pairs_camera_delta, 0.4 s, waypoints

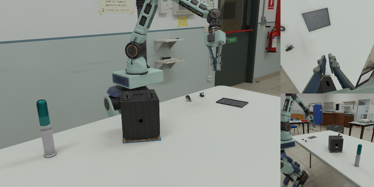R 394 -138 1246, -1 99 -17, 70 -11 -70, 12. Base. Camera 1216, -5 -96 -28

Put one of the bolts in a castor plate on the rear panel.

position x=+39 y=+20 z=+11 rotation rx=+7.6 ry=+24.4 rz=-2.0 grip=+1 | base forward=+0 left=+0 turn_left=+0.0
